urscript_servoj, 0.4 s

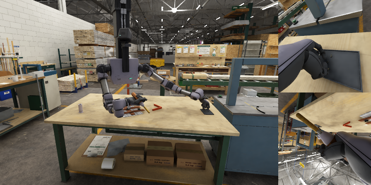R joints 28 -5 75 -90 96 -49, 519 28 1057, 17 80 58, -45 58 -68, 0, tips 35 62 104, 21 37 69, 5 36 69, -11 31 65, -25 29 62. L joints 12 52 54 21 -65 86, 372 805 772, 16 -6 -98, 20 -98 9, 1, tips 15 -35 109, 22 -58 109, 5 -43 74, -11 -40 66, -27 -38 60. Torso joints 390. Base. Camera 1541 -436 1384, -90 36 -26, 37 93 0
servoj([0.4865, -0.0828, 1.3082, -1.5656, 1.6691, -0.8601]) # right
rq_move(255) # right
set_thumb([0.035, 0.062, 0.104]) # right
set_index([0.021, 0.037, 0.069]) # right
set_middle([0.005, 0.036, 0.069]) # right
set_ring([-0.011, 0.031, 0.065]) # right
set_little([-0.025, 0.029, 0.062]) # right
servoj([0.2132, 0.9151, 0.9362, 0.3630, -1.1363, 1.4973]) # left
rq_move(253) # left
set_thumb([0.015, -0.035, 0.109]) # left
set_index([0.022, -0.058, 0.109]) # left
set_middle([0.005, -0.043, 0.074]) # left
set_ring([-0.011, -0.040, 0.066]) # left
set_little([-0.027, -0.038, 0.060]) # left
set_torso([0.390])
set_base([0.000, 0.000, 0.0000])

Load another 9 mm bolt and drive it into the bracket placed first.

servoj([0.4898, -0.0815, 1.3094, -1.5693, 1.6708, -0.8539]) # right
set_thumb([0.034, 0.065, 0.102]) # right
set_index([0.021, 0.047, 0.057]) # right
set_middle([0.006, 0.046, 0.058]) # right
set_ring([-0.011, 0.042, 0.053]) # right
set_little([-0.027, 0.040, 0.045]) # right
servoj([0.2412, 0.8860, 0.8904, 0.3229, -1.1131, 1.4927]) # left
set_index([0.021, -0.057, 0.108]) # left
